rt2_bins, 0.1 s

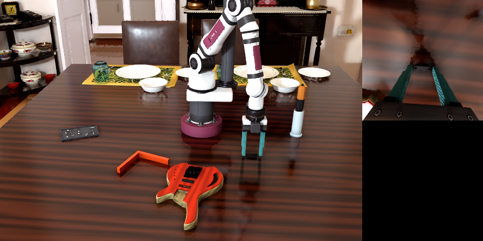R 225 185 780, 0 0 -100, 0 100 0, 49. Camera 1430 4 1467, -90 -6 -42, -6 100 -1

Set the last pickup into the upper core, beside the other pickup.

0 128 128 128 128 128 128 149
